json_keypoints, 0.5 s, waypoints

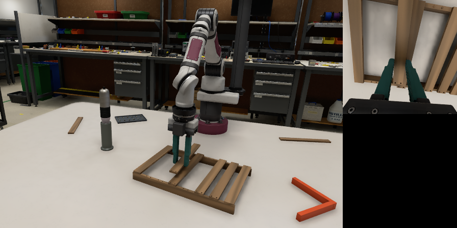R 460 -21 57, 0 -1 -100, 14 99 -1, 24. Camera 1126 136 428, -91 -27 -31, -29 96 3
{"arm": {"points": [460.2, -20.5, 176.8, 456.8, -43.4, 57.0, 463.0, 0.4, 56.7]}}

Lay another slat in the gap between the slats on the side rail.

{"arm": {"points": [498.8, 27.2, 161.4, 495.1, 6.8, 41.4, 503.7, 48.1, 41.5]}}
